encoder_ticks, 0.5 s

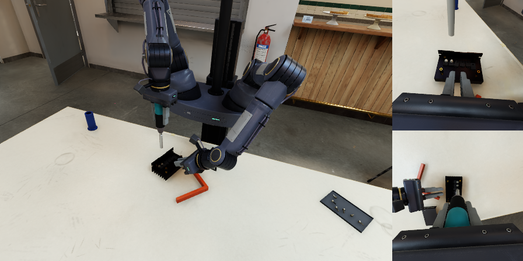R joints -27 31 -7 99 -19 57 42, 452 -88 1003, 2 0 -100, -18 -98 0, 33. L joints 7 66 8 87 33 50 45, 459 -10 828, -24 -78 -58, -95 30 -1, 11. Torso joints 542. Base. Camera 1037 223 1420, -78 -24 -57, -33 94 6
1740,2405,1966,3175,1836,2698,2530,33,2125,2801,2135,3038,2428,2612,2562,11,542,0,0,2048

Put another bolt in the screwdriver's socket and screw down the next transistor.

1737,2398,1968,3168,1837,2713,2529,0,2229,2672,2104,3121,2332,2591,2370,10,542,0,0,2048
